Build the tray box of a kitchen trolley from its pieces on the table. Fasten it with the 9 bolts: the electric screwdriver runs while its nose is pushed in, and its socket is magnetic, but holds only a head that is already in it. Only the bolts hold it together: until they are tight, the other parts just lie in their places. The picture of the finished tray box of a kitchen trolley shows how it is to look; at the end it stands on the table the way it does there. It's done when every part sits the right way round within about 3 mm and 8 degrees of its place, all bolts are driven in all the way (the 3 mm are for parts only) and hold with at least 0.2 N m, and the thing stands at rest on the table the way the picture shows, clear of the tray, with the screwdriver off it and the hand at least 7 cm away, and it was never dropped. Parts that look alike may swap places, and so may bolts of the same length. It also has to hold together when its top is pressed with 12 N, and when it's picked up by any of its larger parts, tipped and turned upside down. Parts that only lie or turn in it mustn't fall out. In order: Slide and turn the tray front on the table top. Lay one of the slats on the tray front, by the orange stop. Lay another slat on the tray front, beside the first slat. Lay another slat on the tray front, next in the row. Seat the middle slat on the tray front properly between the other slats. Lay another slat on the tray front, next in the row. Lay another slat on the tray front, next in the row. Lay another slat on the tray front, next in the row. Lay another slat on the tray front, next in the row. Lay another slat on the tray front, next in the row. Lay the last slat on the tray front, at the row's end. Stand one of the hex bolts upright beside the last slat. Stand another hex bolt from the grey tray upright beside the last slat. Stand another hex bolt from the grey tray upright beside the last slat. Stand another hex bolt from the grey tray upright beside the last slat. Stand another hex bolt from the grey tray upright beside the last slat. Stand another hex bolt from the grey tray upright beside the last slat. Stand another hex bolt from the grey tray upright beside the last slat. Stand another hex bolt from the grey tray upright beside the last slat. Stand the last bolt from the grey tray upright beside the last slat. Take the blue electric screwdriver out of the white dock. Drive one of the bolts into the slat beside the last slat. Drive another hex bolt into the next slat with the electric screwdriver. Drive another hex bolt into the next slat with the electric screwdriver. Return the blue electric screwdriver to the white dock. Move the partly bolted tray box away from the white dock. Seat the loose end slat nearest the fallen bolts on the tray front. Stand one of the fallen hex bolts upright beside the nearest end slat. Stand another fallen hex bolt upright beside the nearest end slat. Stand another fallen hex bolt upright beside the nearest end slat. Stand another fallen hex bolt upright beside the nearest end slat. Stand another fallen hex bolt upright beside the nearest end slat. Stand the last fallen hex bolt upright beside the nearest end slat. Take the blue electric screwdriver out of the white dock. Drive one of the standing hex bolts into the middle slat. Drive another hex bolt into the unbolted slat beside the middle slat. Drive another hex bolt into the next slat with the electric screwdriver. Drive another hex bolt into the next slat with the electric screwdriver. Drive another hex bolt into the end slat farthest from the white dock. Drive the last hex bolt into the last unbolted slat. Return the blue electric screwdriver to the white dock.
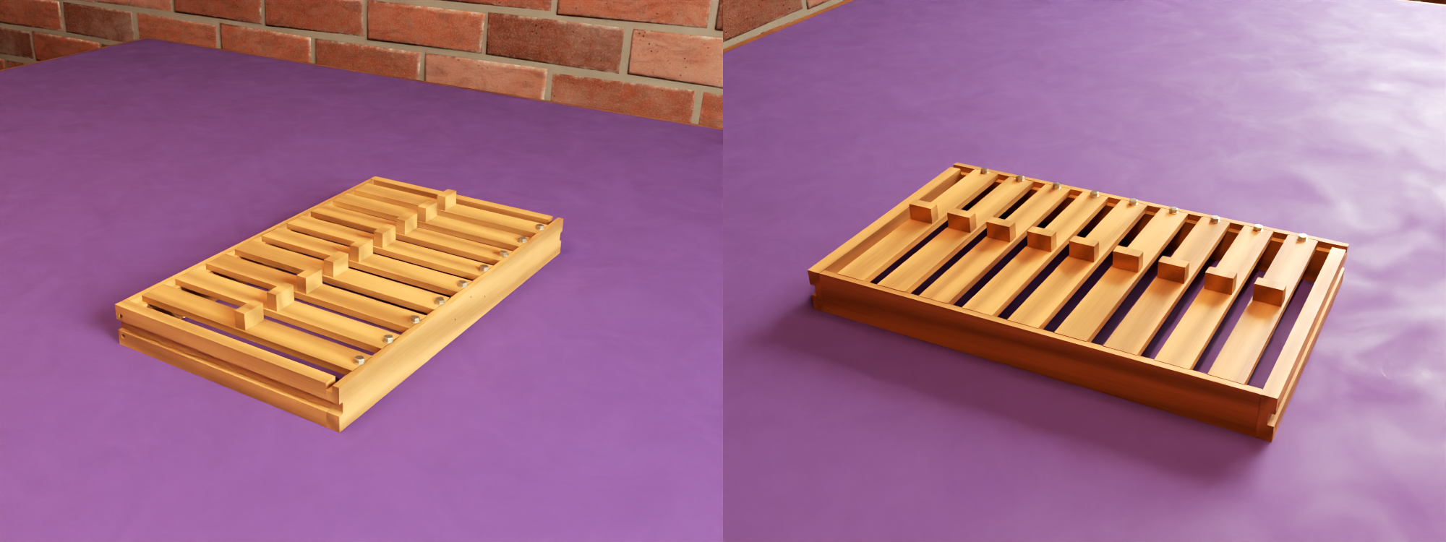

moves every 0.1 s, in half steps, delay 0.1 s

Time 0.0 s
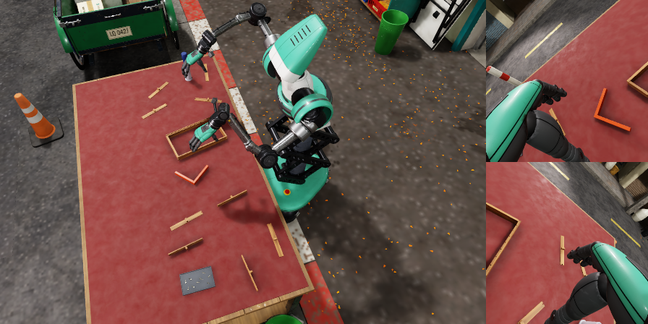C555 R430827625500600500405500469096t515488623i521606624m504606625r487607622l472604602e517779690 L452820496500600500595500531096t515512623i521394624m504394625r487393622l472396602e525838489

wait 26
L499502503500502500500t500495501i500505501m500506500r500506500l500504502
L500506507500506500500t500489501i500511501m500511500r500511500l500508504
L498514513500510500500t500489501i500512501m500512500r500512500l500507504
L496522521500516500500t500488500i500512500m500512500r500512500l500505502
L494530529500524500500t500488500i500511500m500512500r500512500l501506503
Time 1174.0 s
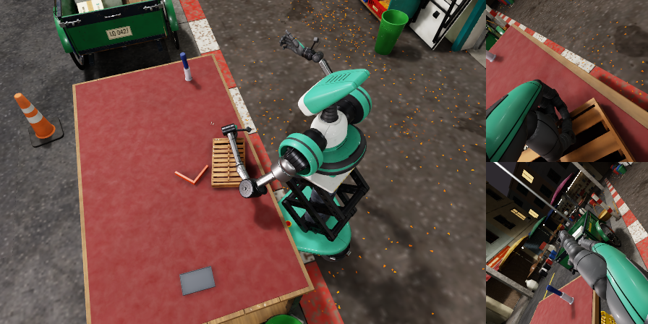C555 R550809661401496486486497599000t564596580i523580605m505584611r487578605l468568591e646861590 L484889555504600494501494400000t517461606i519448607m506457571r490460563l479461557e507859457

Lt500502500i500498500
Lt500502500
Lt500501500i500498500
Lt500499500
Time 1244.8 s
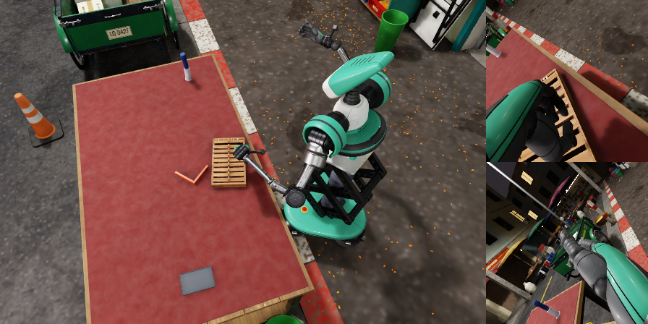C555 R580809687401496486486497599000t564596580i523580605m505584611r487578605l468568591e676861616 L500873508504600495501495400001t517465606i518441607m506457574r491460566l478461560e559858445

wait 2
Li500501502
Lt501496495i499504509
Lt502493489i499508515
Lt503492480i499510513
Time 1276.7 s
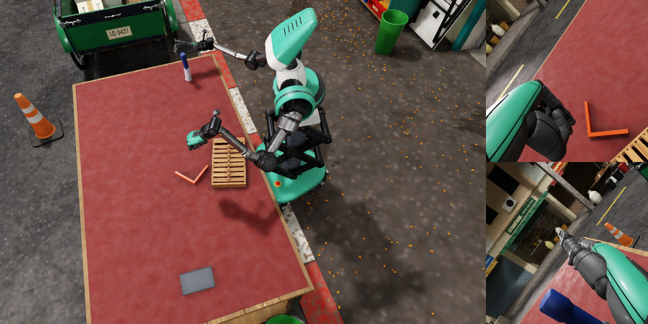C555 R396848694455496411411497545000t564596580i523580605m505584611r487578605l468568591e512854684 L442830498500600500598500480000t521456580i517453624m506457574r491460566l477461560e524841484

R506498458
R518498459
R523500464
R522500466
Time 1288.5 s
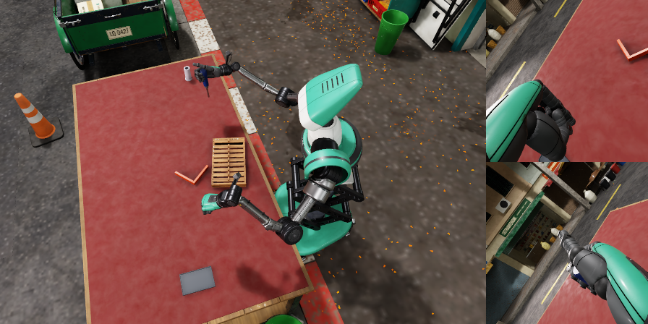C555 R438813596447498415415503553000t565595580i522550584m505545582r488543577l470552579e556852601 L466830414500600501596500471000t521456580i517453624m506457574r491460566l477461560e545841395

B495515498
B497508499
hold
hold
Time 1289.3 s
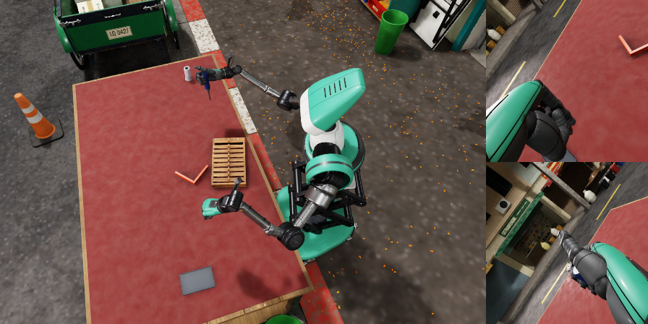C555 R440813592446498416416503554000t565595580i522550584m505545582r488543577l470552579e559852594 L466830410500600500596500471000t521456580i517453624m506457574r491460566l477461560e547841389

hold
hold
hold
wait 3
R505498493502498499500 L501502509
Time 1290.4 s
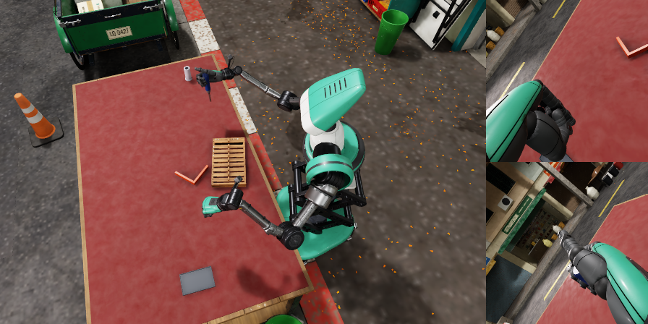C555 R441813587450497413413503550000t565595580i522550584m505545582r488543577l470552579e559853594 L466832414500600500595500469000t521456580i517453624m506457574r491460566l477461560e546842390

R527510420500472500500 L497528587500506500500
R531508413501470502500 L497530594500506500500
R531508410501468502500 L498530596500508500500
R530510411501468502500 L498530596501508502500
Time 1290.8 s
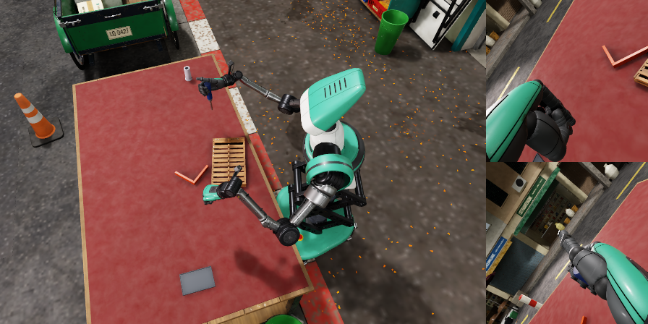C555 R448816571468497405405502532000t565595580i522550584m505545582r488543577l470552579e560857590 L465837432500600500594500465000t521456580i517453624m506457574r491460566l477461560e543846396

R530510411500468500500 L498530596501508502500
R531510410500468500500m500500495 L498530596500508500500
R530508409501468502500 L496530597500506500500
R530510411501470502500 L496530597502506499500
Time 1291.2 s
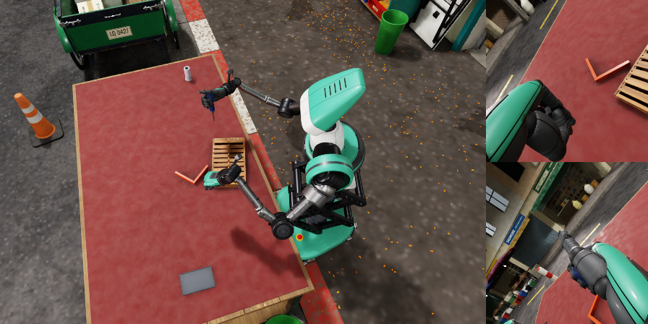C555 R455818551491496400400502509000t565595580i522550584m505545582r488543577l470552579e559860586 L464844453500600500592500460000t521456580i517453624m506457574r491460566l477461560e539849405

R529510414499470503500i500499496 L496530597503508501500
R527514427501472502500 L496530597501508502500
R522518441501478502500l500499499 L495530595501506502500
R515524461501486502500 L495530595500506500500
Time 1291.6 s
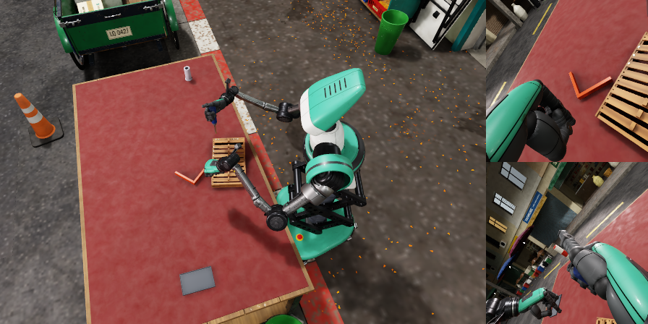C555 R462821533513495401401500487000t565595580i522550584m505545582r488543577l470552579e556862580 L463851474500600500589500455000t521456580i517453624m506457574r491460566l477461560e535851416

R509530479 L497532594500508500500
R504534491 L498530596501508502500
R502536496 L498528596501508502500e479480535
R502534499 L498530596501508502500e471466526
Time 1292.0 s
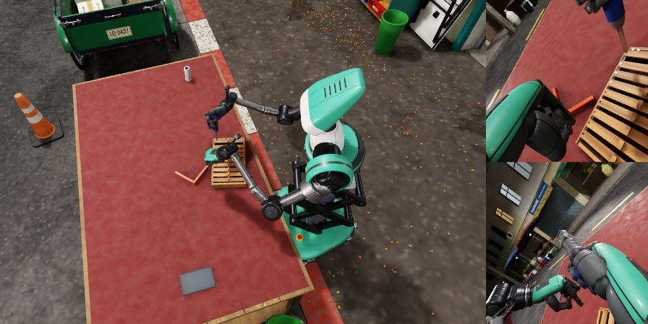C555 R464828527519495402402500481000t565595580i522550584m505545582r488543577l470552578e557864577 L462858495501600500587499450000t521456580i517453624m506457574r491460566l477461560e531851428

R500536500 L494530594501506502500
R500532500 L494530586503506501500
R501526502 L498530577503506501500
R501518502 L499534558501506502500
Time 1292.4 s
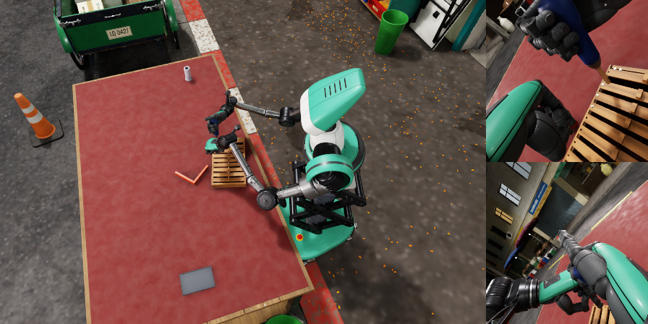C555 R464835527519495402402499481000t565595580i522550584m505545582r488543577l470552578e559866575 L461865516501600500584499446000t521456580i517453624m506457574r491460566l477461560e527846438

R502512499 L499536538
Rm500500495 L498538517
L499536505
L500534500
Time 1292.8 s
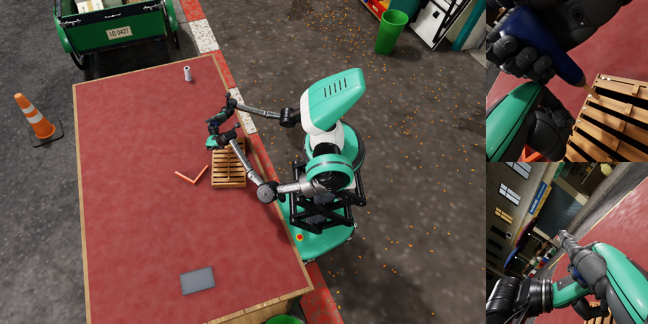C555 R464839527519495402402500481000t565595580i522550584m505545582r488543577l470551578e560867575 L460872525500600500583500444000t521456580i517453624m506457574r491460566l477461560e528847444

L502530499
R500498500 L502522499
L501514497
hold
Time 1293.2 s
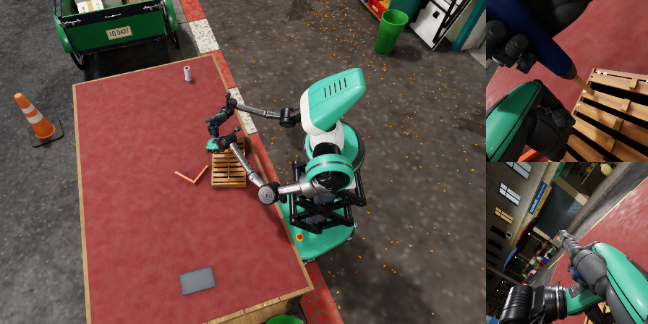C555 R464839527519495402402500481000t565595580i522550584m505545582r488543577l470551578e560866575 L460879525500600500583500444000t521456580i517453624m506457574r491460566l477461560e529849444

hold
hold
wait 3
R502500499
R502502499
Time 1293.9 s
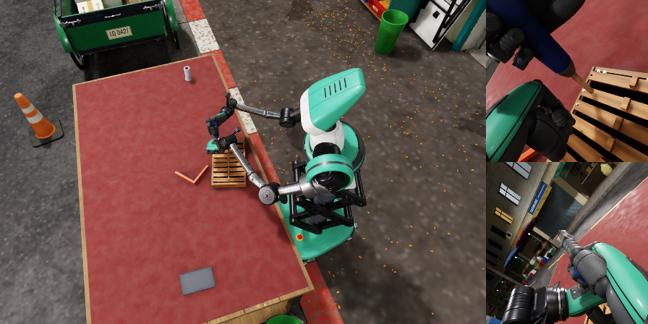C555 R464839527519495402402499481000t565595580i522550584m505545582r488543577l470551578e560866575 L460880525500600500583500444000t521456580i517453624m506457574r491460566l477461560e529850444

hold
R500502500
hold
R502502499
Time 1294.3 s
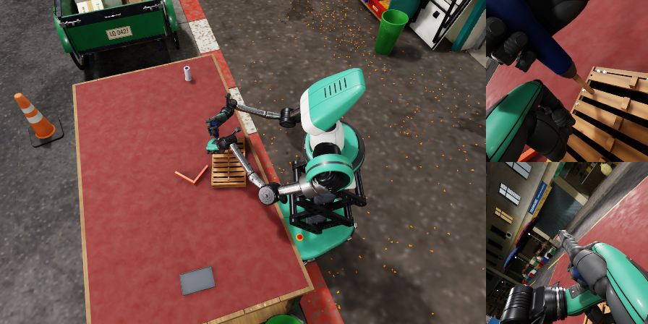C555 R464840527519495402402500481000t565595580i522550584m505545582r488543577l470551578e560867575 L460880525500600500583500444000t521456580i517453624m506457574r491460566l477461560e529850444

hold
R502502499
R500502500
R500502500
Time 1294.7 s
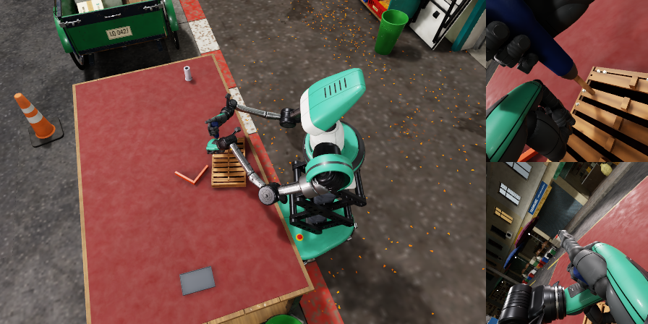C555 R464840527519495402402499481000t565595580i522550584m505545582r488543577l470551578e560867574 L460880525500600500583500444000t521456580i517453624m506457574r491460566l477461560e529850444

R502502499
R502502499
R502502499
R500502500
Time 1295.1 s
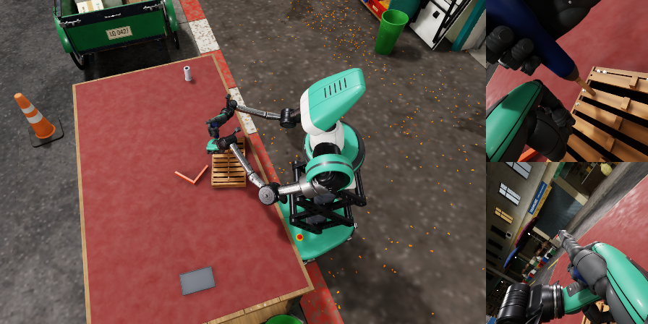C555 R464841527519495402402499481000t565595580i522550584m505545582r488543577l470551578e561867574 L460880525500600500583500444000t521456580i517453624m506457574r491460566l477461560e529850444

R501502502
R502498499
hold
R500498500i500499496
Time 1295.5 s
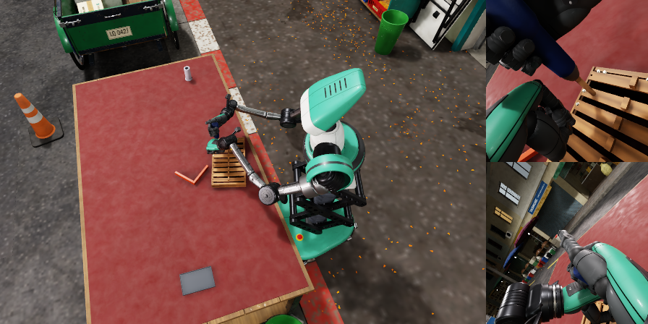C555 R464841527519496402402499481000t565595580i522550584m505545582r488543577l470551578e561867574 L460880525500600500583500444000t521456580i517453624m506457574r491460566l477461560e529850444

hold
hold
hold
hold
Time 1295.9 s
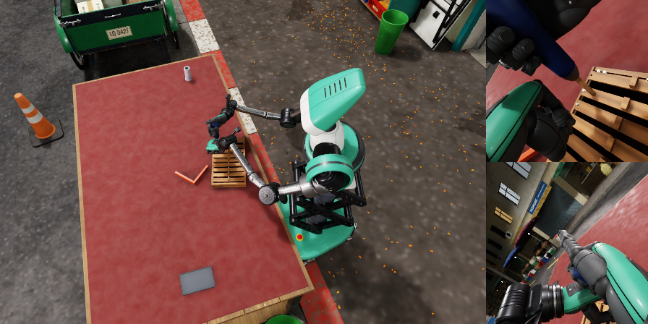C555 R464841527519496402402500481000t565595580i522550584m505545582r488543577l470551578e561867574 L460880525500600500583500444000t521456580i517453624m506457574r491460566l477461560e529850444

hold
R500496500
R501490502
R500480507 L500498507
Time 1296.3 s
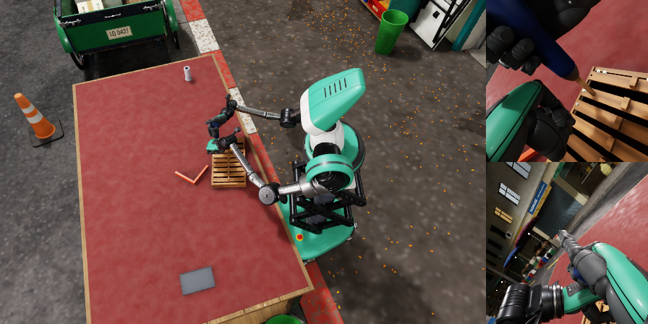C555 R464841527519495402402500481000t565595580i522550584m505545582r488543577l470551578e561867574 L460880525500600500583500444000t521456580i517453624m506457574r491460566l477461560e529850444

R497470523 L495498528
R491464540501502502500 L492498551e485470539
R488470555 L489498562e477454541
R491478556 L492498553e480454537
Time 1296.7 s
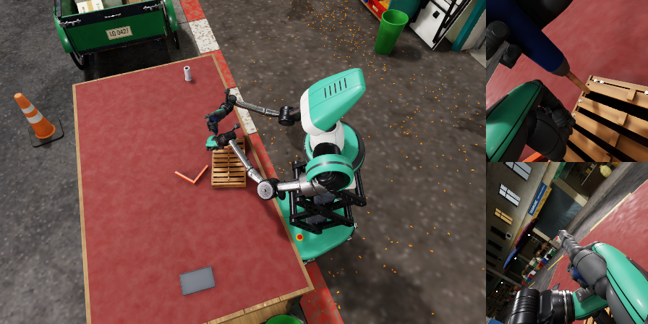C555 R463835533518495402402499482000t565595580i522550584m505545582r488543577l470551578e559865577 L459880532500600500582500443000t521456580i517453624m506457574r491460566l477461560e528846449

R494492538 L495498528
R499500514
hold
hold
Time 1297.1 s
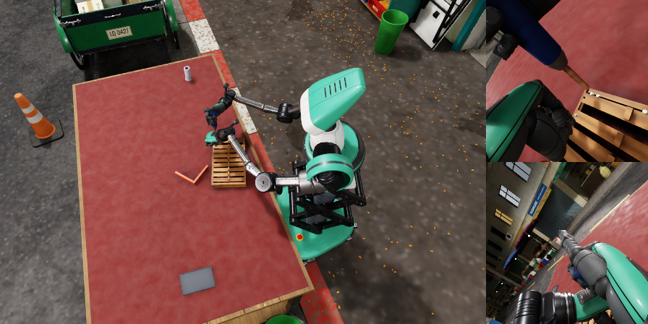C555 R461834540518495402402499482000t565595580i522550584m505545582r488543577l470551578e557862579 L458880538500600500583500444000t521456580i517453624m506457574r491460566l477461560e525840454

hold
hold
hold
hold
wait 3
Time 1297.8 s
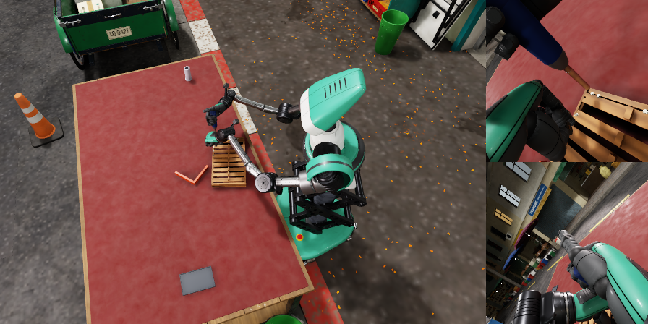C555 R461834540518495402402499482000t565595580i522550584m505545582r488543577l470551578e557862579 L458880538500600500583500444000t521456580i517453624m506457574r491460566l477461560e525841454

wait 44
R502502499
R499510498
R499518498
R499522498
R499520498
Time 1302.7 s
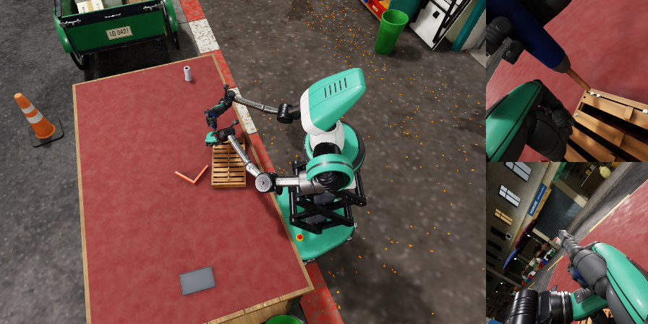C555 R461837540518495402402499482000t565595580i522550584m505545582r488543577l470551578e557863579 L458880538500600500583500444000t521456580i517453624m506457574r491460566l477461560e525841454

R499512498
R500506500
R502504499
R502504499
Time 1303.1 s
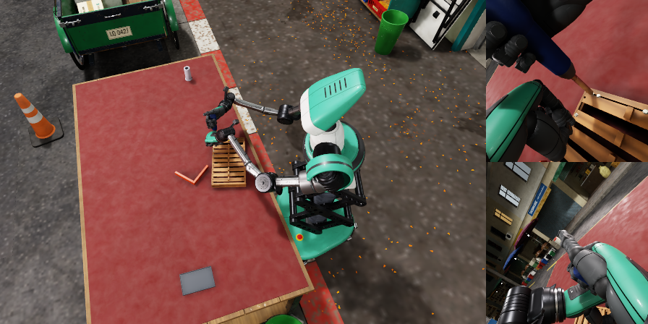C555 R461840540518495402402499482000t565595580i522550584m505545582r488543577l470551578e557863578 L458880538500600500583500444000t521456580i517453624m506457574r491460566l477461560e525841454

R502504499
R502504499
hold
hold
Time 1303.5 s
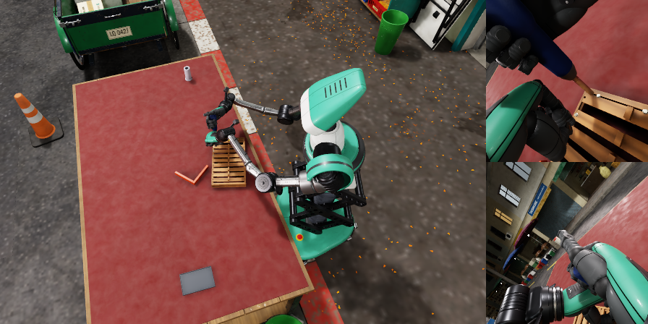C555 R461841539518496402402499482000t565595580i522550584m505545582r488543577l470551578e557863578 L458879537500600500583500444000t521456580i517453624m506457574r491460566l477461560e525840454

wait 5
R500504500
R500506500
R500510500
R500510500
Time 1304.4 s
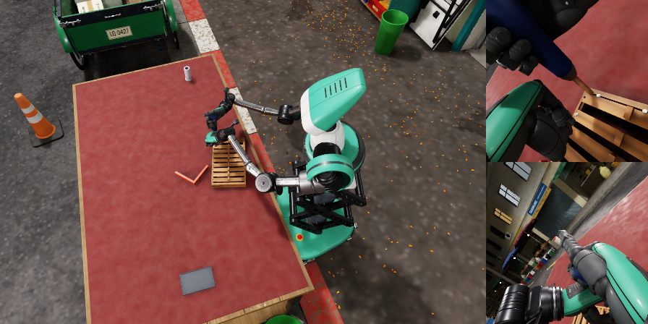C555 R461841539518496402402499482000t565595580i522550584m505545582r488543577l470551578e558863578 L458880537500600500583500444000t521456580i517453624m506457574r491460566l477461560e525841454

hold
R500508500
hold
R500504500
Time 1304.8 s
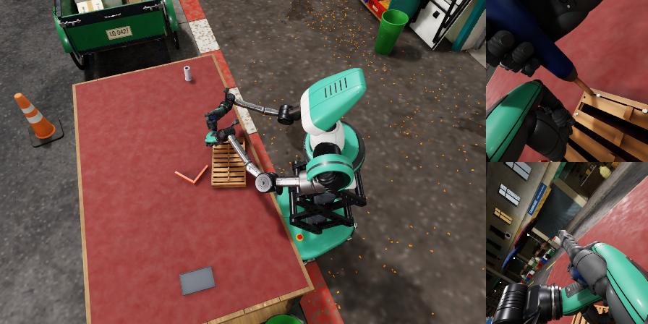C555 R461842539518496402402499482000t566595580i522550584m505545582r488543577l470551578e558864578 L458880537500600500583500444000t521456580i517453624m506457574r491460566l477461560e525841454

R498500501
R499496503
Rr500500496
hold
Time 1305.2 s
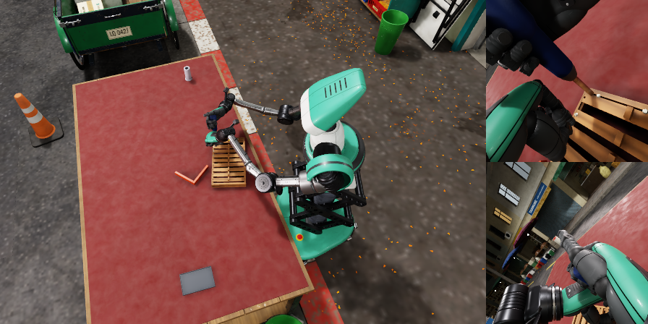C555 R461841539518496402402499482000t566595580i522550584m505545582r488543577l470552578e557863578 L458880537500600500583500444000t521456580i517453624m506457574r491460566l477461560e525841454

hold
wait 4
R500496500
R499494503
R499490503
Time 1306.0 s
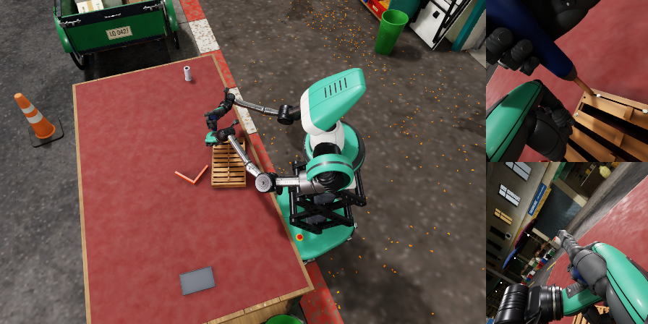C555 R461841539518496402402499482000t566595580i522550584m505545582r488543576l470551578e557863578 L458880538500600500583500444000t521456580i517453624m506457574r491460566l477461560e525841454

R501488502
R502484499i500499496
R502482499
R500482500m500500495
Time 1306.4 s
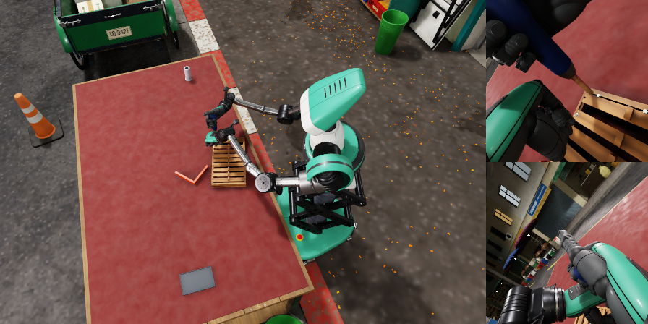C555 R461839540518495402402499482000t566595580i522549584m505545582r488543576l470551578e557863578 L458880538500600500583500444000t521456580i517453624m506457574r491460566l477461560e525841453

R500484500r500500496
R502482499
R502482499
R503482501
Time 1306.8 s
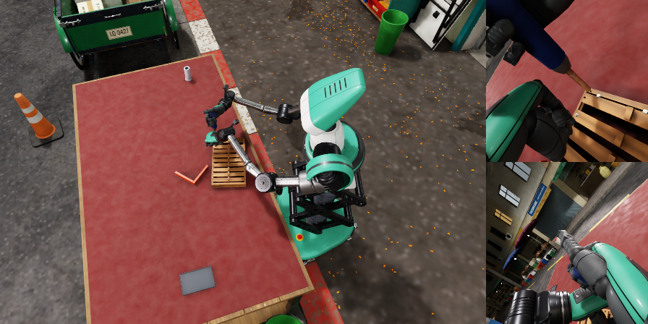C555 R461836540518495402402499482000t566595580i522549584m505544581r488542576l470551578e557862579 L458880538500600500583500444000t521456580i517453624m506457574r491460566l477461560e525841454

R503486501
R500490500
hold
hold
